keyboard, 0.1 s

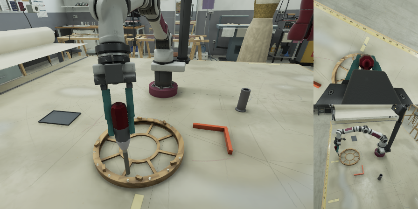R -79 220 282, 6 93 -36, -98 0 -17, 32. Camera 418, 0 49 87, 100 1 0

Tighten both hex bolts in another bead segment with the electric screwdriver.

> f3 s1 x31
